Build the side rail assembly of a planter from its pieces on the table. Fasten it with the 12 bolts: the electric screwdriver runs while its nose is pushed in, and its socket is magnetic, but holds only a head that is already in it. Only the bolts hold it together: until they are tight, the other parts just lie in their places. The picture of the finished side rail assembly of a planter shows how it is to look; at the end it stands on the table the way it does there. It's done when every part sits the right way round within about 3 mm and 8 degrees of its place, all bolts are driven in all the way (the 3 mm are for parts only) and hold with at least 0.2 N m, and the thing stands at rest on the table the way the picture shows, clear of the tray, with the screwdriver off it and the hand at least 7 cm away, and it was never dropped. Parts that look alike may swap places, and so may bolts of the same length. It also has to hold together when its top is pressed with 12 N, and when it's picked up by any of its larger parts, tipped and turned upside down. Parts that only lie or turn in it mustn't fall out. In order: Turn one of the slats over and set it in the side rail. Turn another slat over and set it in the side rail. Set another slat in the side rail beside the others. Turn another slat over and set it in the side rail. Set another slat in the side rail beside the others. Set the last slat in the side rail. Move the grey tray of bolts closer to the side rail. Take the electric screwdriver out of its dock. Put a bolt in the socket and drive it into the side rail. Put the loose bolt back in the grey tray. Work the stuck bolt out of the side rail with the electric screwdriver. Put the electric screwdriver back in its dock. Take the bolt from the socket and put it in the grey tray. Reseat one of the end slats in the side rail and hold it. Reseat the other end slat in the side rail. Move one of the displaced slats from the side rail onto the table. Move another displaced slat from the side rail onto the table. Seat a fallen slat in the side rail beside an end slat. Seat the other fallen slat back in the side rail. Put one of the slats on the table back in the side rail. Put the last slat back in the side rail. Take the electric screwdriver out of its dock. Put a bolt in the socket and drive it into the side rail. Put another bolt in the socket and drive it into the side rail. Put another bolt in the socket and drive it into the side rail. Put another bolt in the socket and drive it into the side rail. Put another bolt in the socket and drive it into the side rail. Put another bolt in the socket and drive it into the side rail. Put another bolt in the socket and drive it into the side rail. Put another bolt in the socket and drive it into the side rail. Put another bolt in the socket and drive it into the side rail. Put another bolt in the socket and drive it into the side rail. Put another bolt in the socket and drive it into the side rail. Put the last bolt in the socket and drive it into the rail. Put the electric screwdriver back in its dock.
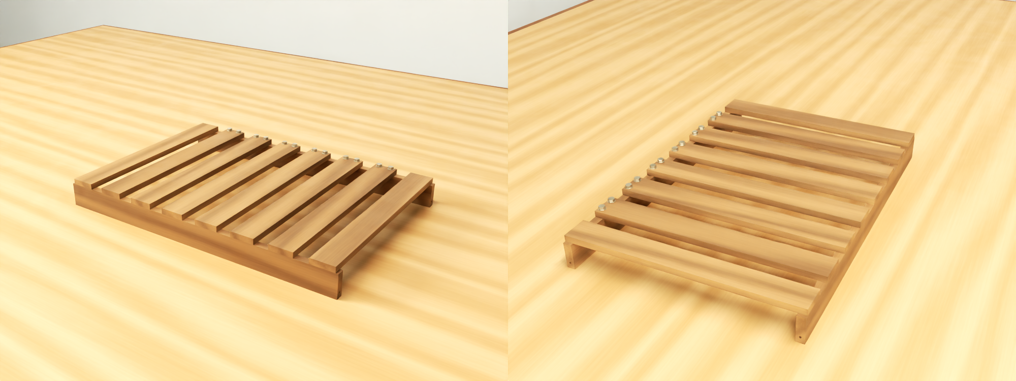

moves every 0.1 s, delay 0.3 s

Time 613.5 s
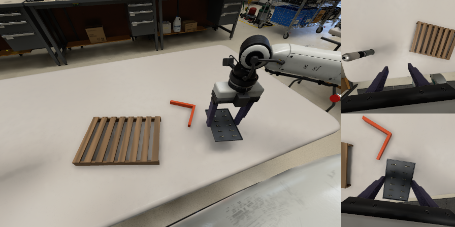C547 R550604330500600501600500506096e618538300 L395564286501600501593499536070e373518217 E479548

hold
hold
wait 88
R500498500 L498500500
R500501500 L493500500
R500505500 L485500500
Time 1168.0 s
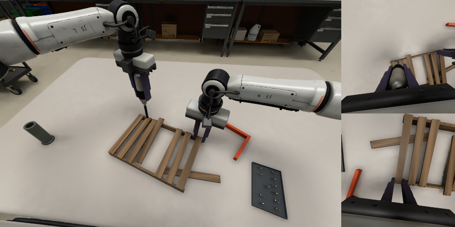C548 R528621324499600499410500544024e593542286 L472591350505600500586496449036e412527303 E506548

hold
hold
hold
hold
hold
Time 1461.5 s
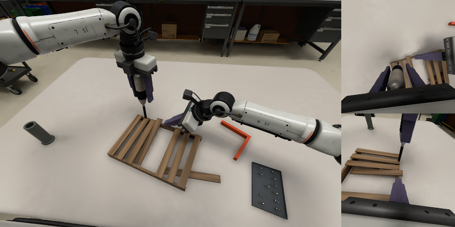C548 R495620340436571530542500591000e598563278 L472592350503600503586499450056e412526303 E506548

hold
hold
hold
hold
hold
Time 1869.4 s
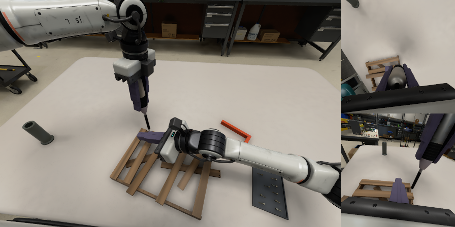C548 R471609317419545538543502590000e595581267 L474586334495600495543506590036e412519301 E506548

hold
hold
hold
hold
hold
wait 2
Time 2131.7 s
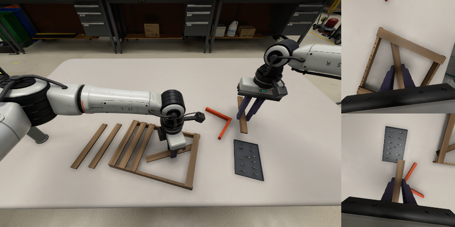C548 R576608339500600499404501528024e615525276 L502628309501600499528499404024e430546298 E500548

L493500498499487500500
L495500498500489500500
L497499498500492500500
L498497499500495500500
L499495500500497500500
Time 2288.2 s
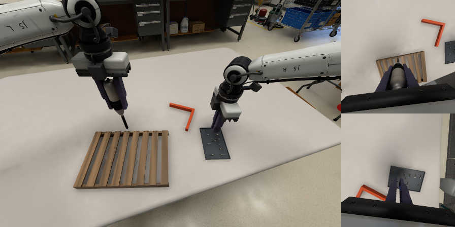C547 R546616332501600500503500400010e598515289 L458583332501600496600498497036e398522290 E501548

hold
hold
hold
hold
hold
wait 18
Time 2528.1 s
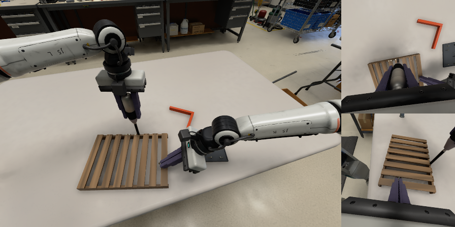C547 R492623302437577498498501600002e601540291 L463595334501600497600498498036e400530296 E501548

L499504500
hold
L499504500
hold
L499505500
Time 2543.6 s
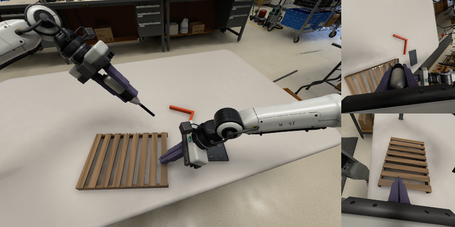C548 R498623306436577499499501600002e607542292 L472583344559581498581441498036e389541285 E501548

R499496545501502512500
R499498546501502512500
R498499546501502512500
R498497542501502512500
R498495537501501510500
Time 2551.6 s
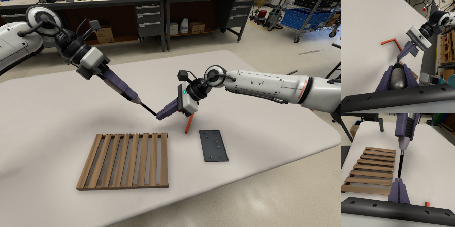C547 R486606343429570501503501600002e590542296 L465578342560580497562452437036e384538283 E501548

L499498501506507500500
L500498500498497500500
L500498500494491500500
L500498500496493500500
hold
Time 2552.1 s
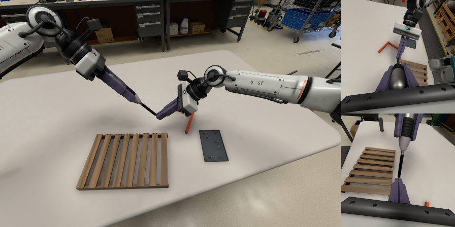C547 R486606344429570501502501600001e590542296 L465578343559581497532474409036e384540283 E501548

hold
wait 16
R500501500500500500523
hold
hold
hold
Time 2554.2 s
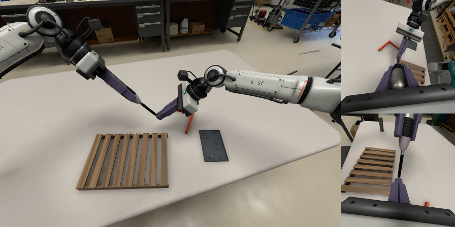C547 R486606344429570501502501600002e590542296 L465578343559581497539469413036e384539284 E501548

hold
hold
R501499500
R505498499
R509498499499501499485 L499499499
R514499499496504499500 L497500499498497502500
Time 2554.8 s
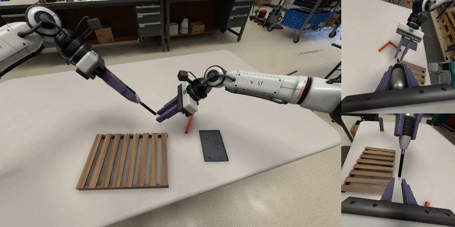C547 R486606344429570501502502600025e590542296 L465578343559581498539469413036e384539283 E501548

R518500498492509498500 L494501497496494505500
R520502496488514496500 L491502495493489508500
R519504495484518494500 L487502494490485511500e500487501
R517505495481521493500 L484503492489482513500
R517506496480524493500 L483504492490479515500
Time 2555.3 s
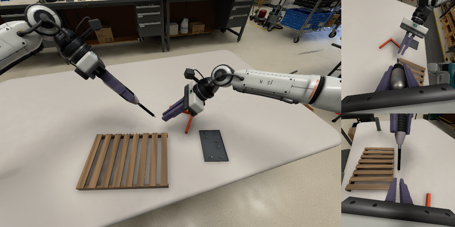C547 R493606342431572501512510599010e594540294 L463579342555583498547467418036e384538283 E501548

R517506496481525493500e500480500 L482505492490477516500
R518506496481525492500 L482504492491477516500e503488503
R518506496482526492500 L482504491493477515500
R518508495483527493500 L482506491494476515500
R518505495484527493500 L482502492496477515500
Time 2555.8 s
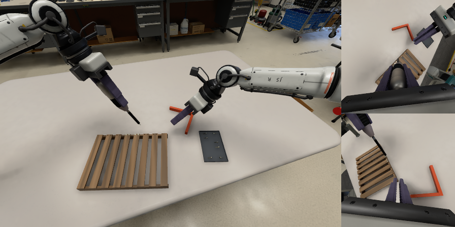C547 R503609339442581502554537575010e597533293 L454582338531595497581472449036e384532284 E501548

R518505495485527492500 L485502493497479514500
R517505495485527492500e494481498 L489504495498484510500
R518505495486528493500 L492506496499489507500e503497501
R518505495487529493500 L495506497500494504500
R518504494488529492500 L499502499
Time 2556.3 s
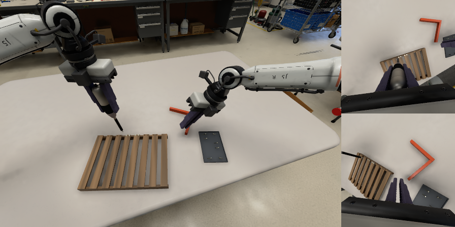C548 R514616335455589502587543524010e597527292 L446588333506600497599494489036e387532286 E501548

R518506494489529492500e498493500
R518506495489529492500e503501499
R519507496490530493500e504504499
R518505497492531493500e502500499
R518504495493531492500e502500499
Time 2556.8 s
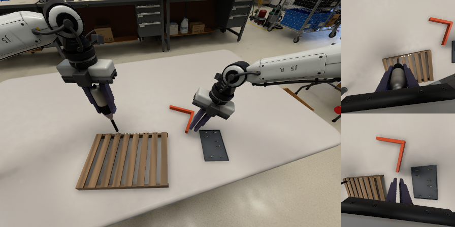C548 R528620335469595502589530465010e600520293 L450592335501600497600499497036e393532289 E501548

R518504495493530492500e502502499
R517505495494531493500e503504500
R517505496495531492500
R517505496496531492500e500501500
R517505495497530492500
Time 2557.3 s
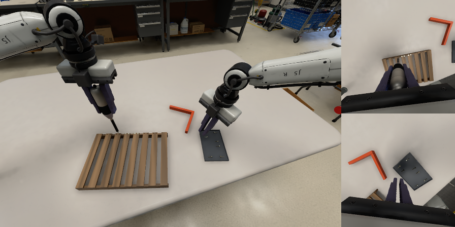C548 R537622333484599502557511418010e602521293 L450592335501600497600499497036e393533289 E501548

R517504495498528493500
R515502497498524494500
R510502497499517496500
R505501498500510498500
R502500499500505499500
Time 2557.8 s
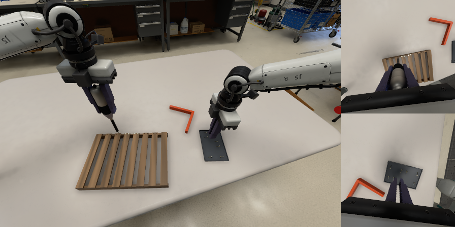C548 R545625331497600501510501400010e602521292 L450592335501600497600499497036e393533289 E501548

hold
hold
hold
hold
hold
hold
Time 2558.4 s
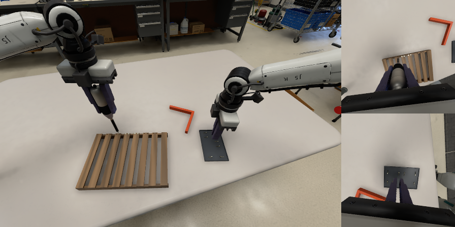C548 R548625331501600500491500400010e602520292 L450592335501600497600499497036e393533289 E501548

hold
hold
hold
hold
hold
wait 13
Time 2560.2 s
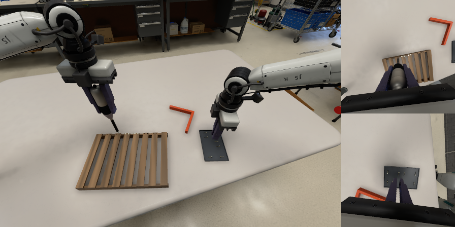C548 R548625331501600500491500400010e602520292 L450592335501600497600499497036e393533289 E501548

hold
hold
hold
hold
hold
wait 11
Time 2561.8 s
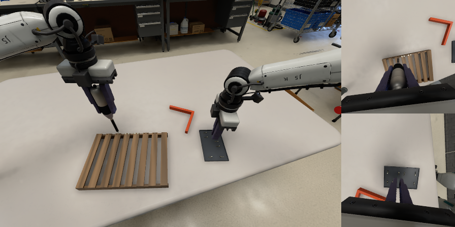C548 R548625331501600500491500400010e602520292 L450592335501600497600499497036e393533289 E501548

hold
hold
hold
hold
hold
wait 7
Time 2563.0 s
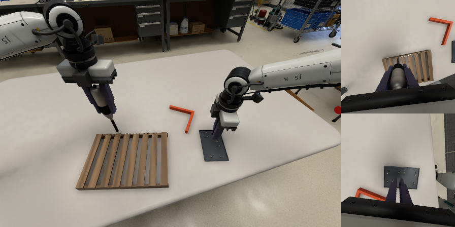C548 R548625331501600500491500400010e602520292 L450592335501600497600499497036e393533289 E501548

hold
hold
hold
hold
hold
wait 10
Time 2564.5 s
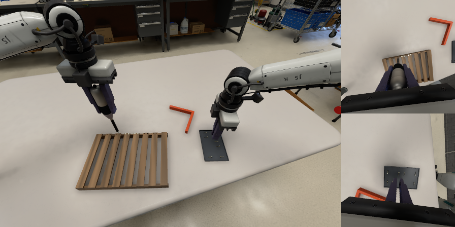C548 R548625331501600500491500400010e602520292 L450592335501600497600499497036e393533289 E501548

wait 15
R501502500 L500499500
R502506500 L499501501
R503511500500499500500e503510501 L499504501
R504517499e506518501 L499506501
R505519499 L500507501
R503517499e503514501 L500506501
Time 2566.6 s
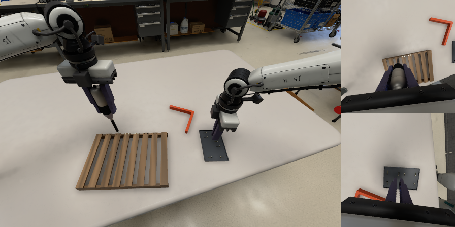C548 R549627331501600500492500400010e602521293 L449593335501600497600499497036e393533289 E501548

R501512500 L500505500
R501507500 L500503500
R500503500
R500502500
hold
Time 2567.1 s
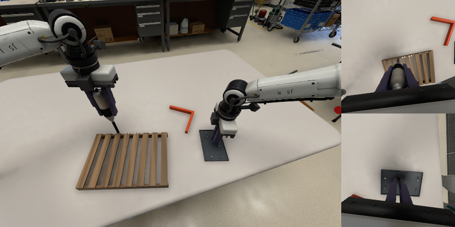C548 R550635331501600500492500400010e603528293 L449596336501600497600499497036e393534289 E501548

R500501500500500500491
hold
hold
hold
hold
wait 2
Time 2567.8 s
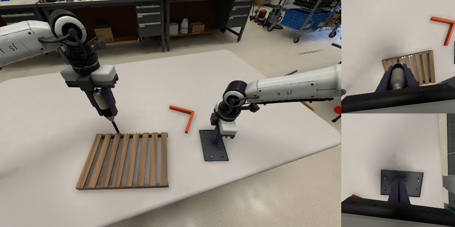C548 R550636331501600500492500400002e603529294 L449596336501600497600499497036e393534289 E501548

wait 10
L500500500
L499497500
L500496500
hold
L501499501
L501504501
L500505500
L500502500
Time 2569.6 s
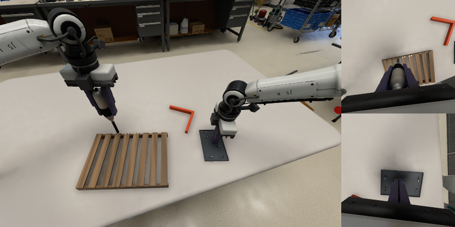C548 R550636331501600500492500400002e603529293 L449596336501600497600499497036e393534289 E501548

hold
hold
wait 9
L500499500
L500497500
L500496500
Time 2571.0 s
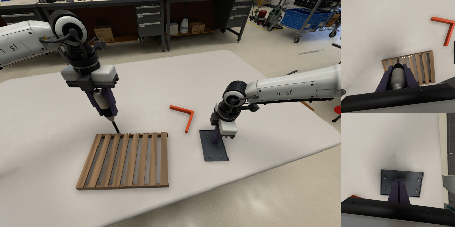C548 R550636331501600500492500400002e603529294 L449596336501600497600499497036e393534289 E501548

L501495500
L501499500
L500504500
L500504500
hold
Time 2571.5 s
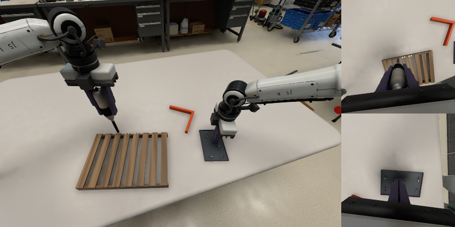C548 R550636331501600500492500400002e603529293 L450595336501600497600499497036e393534289 E501548

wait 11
L500498500
L500496500
hold
L501497502
L501501502
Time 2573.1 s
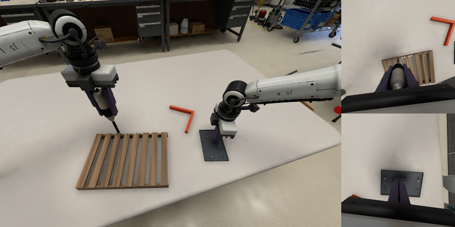C548 R550636331501600500492500400002e603529294 L449596336501600497600499497036e393534289 E501548

L501503501
L500502500
hold
hold
hold
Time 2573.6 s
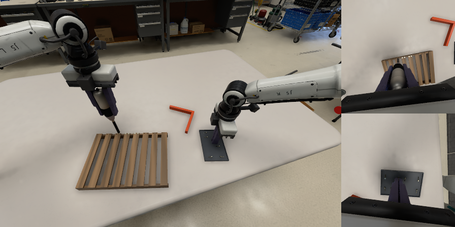C548 R550636331501600500492500400002e603529293 L450597336501600497600499497036e393535289 E501548

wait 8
L500500500
L500501500
L499502500
L499502500
hold
L500501500
hold
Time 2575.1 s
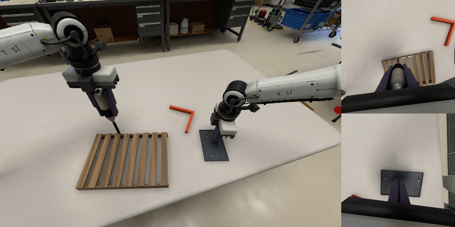C548 R550636331501600500492500400002e603529293 L450597336501600497600499497036e393535289 E501548

L500500500
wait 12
R500500499
R500496499 L500502500
R499491500500498500500 L500504500
R495487499500493501500 L500505500
R492486497500487503500 L500505500
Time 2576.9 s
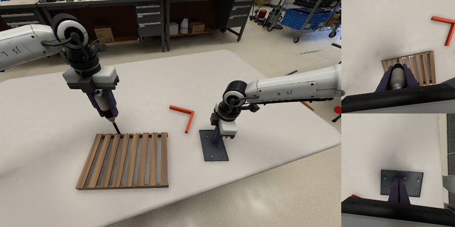C548 R550636331501600500492500400002e603529294 L449598336501600497600499497036e393535289 E501548

R488488495500480504500
R484492492501474505500 L500504500
R482495491502471506500
R482497491502469507500
R481497491503468507500
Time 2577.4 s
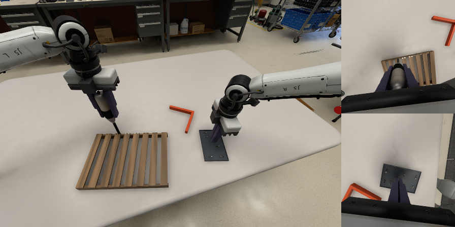C548 R547630329498600500512501401002e605526292 L449599336501600497600499497036e393536289 E501548

R481497490504468507500
R481497491505469507500e503502498
R481498490506469507500 L500504499
R481497490507469507500
R481497490507469507500
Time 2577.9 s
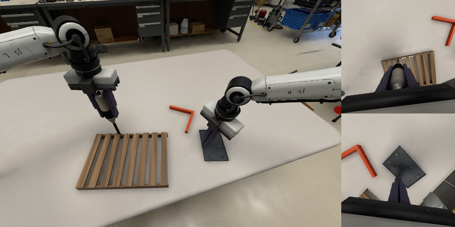C548 R537627323485599501564510424002e608529291 L449599336501600497600499497036e393536289 E501548

R481497491508469507500 L500504500
R481497492509469507500
R481497491509469507500
R480496490510470507500e500504500
R480496490511470507500 Le500499500
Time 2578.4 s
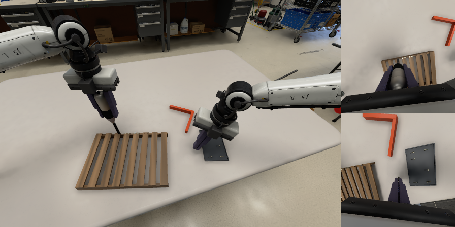C548 R529626318473596501592526469002e609531290 L449599336501600497600499497036e393536289 E501548

R480496490512470507500
R481496490513471508500
R481497490514471508500
R481497491514472507500
R481497491515472507500
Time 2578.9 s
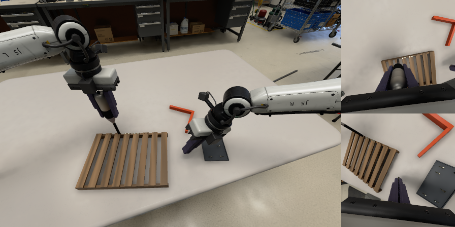C548 R518624312459591500585538536002e609534290 L449599336501600497600499497036e393535289 E501548

R481496491516472507500 L499504500
R482496491516473507500
R481496490516473507500e497504502
R481497491517474507500
R484501492515478506500
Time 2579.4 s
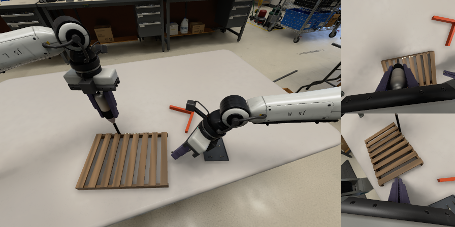C548 R508622308448585500547529583002e610539290 L449599336501600497600499497036e393535289 E501548

R488506494512483505500
R493510497508489503500 L500503500
R496514499504495502500
R498514499502498501500
R500512499
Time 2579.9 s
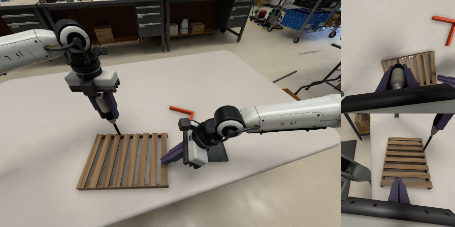C547 R493617302439579498506508600002e602537290 L443594334501600497600499497036e387530286 E501548

R500510500
R500508500
R501509500 L499504500
R501510501
L499504500
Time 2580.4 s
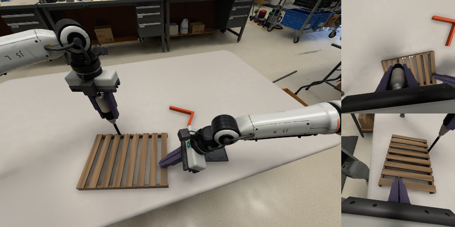C547 R491623301437578498498501600002e601541290 L443594334501600497600499497036e387530287 E501548

hold
L500504500
hold
hold
hold
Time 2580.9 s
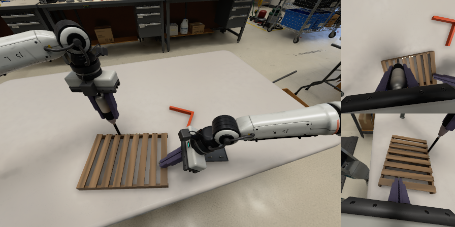C547 R491623302436577498497501600002e601542290 L443595334501600498600499497036e386530287 E501548

hold
hold
L500504500
hold
hold
